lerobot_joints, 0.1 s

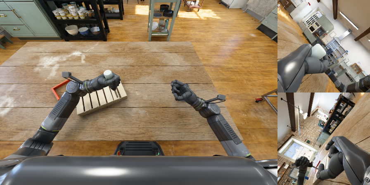R joints -11 39 -2 112 140 -42 -2, 373 -171 925, -6 97 21, 100 6 0, 30, tips 16 16 107, 16 78 107, 6 44 74, -10 40 66, -21 39 59. L joints 14 39 -17 114 133 -53 10, 351 83 1002, -50 -86 10, -86 48 -15, 0, tips 35 -63 103, 20 -37 69, 6 -35 69, -9 -31 64, -21 -30 62. Torso joints 251. Base. Head 0 53. Camera 101 0 1325, 53 0 -85, 0 -100 0
{"right_j1.pos": -10.8, "right_j2.pos": 39.3, "right_j3.pos": -1.6, "right_j4.pos": 112.3, "right_j5.pos": 140.2, "right_j6.pos": -41.6, "right_j7.pos": -1.6, "right_grip.pos": 31, "right_thumb_x.pos": 15.9, "right_thumb_y.pos": 16.0, "right_thumb_z.pos": 106.9, "right_index_x.pos": 16.0, "right_index_y.pos": 77.7, "right_index_z.pos": 107.3, "right_middle_x.pos": 5.8, "right_middle_y.pos": 43.9, "right_middle_z.pos": 74.2, "right_ring_x.pos": -10.0, "right_ring_y.pos": 40.0, "right_ring_z.pos": 65.9, "right_little_x.pos": -21.1, "right_little_y.pos": 39.1, "right_little_z.pos": 59.3, "left_j1.pos": 14.1, "left_j2.pos": 39.5, "left_j3.pos": -16.6, "left_j4.pos": 113.7, "left_j5.pos": 132.7, "left_j6.pos": -53.2, "left_j7.pos": 10.2, "left_grip.pos": 0, "left_thumb_x.pos": 35.1, "left_thumb_y.pos": -63.2, "left_thumb_z.pos": 102.8, "left_index_x.pos": 20.3, "left_index_y.pos": -36.7, "left_index_z.pos": 68.8, "left_middle_x.pos": 5.7, "left_middle_y.pos": -35.2, "left_middle_z.pos": 68.7, "left_ring_x.pos": -9.1, "left_ring_y.pos": -31.4, "left_ring_z.pos": 64.2, "left_little_x.pos": -21.3, "left_little_y.pos": -30.2, "left_little_z.pos": 62.4, "t1.pos": 250.7, "forward.pos": 0.0, "left.pos": 0.0, "turn_left.pos": 0.0, "pan.pos": 0.1, "tilt.pos": 53.3}

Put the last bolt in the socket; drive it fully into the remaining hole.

{"right_j1.pos": -10.8, "right_j2.pos": 39.3, "right_j3.pos": -1.6, "right_j4.pos": 112.3, "right_j5.pos": 140.2, "right_j6.pos": -41.6, "right_j7.pos": -1.6, "right_grip.pos": 31, "right_thumb_x.pos": 15.2, "right_thumb_y.pos": 16.0, "right_thumb_z.pos": 106.8, "right_index_x.pos": 15.6, "right_index_y.pos": 77.7, "right_index_z.pos": 107.2, "right_middle_x.pos": 5.8, "right_middle_y.pos": 44.0, "right_middle_z.pos": 74.3, "right_ring_x.pos": -10.0, "right_ring_y.pos": 39.9, "right_ring_z.pos": 65.9, "right_little_x.pos": -20.5, "right_little_y.pos": 39.3, "right_little_z.pos": 59.2, "left_j1.pos": 13.8, "left_j2.pos": 39.4, "left_j3.pos": -16.7, "left_j4.pos": 113.5, "left_j5.pos": 132.4, "left_j6.pos": -53.4, "left_j7.pos": 9.7, "left_grip.pos": 0, "left_thumb_x.pos": 34.0, "left_thumb_y.pos": -65.3, "left_thumb_z.pos": 101.7, "left_index_x.pos": 21.8, "left_index_y.pos": -45.6, "left_index_z.pos": 55.8, "left_middle_x.pos": 4.7, "left_middle_y.pos": -46.1, "left_middle_z.pos": 58.7, "left_ring_x.pos": -10.3, "left_ring_y.pos": -43.3, "left_ring_z.pos": 53.6, "left_little_x.pos": -21.6, "left_little_y.pos": -41.0, "left_little_z.pos": 47.7, "t1.pos": 250.8, "forward.pos": 0.0, "left.pos": 0.0, "turn_left.pos": 0.0, "pan.pos": 0.1, "tilt.pos": 53.3}
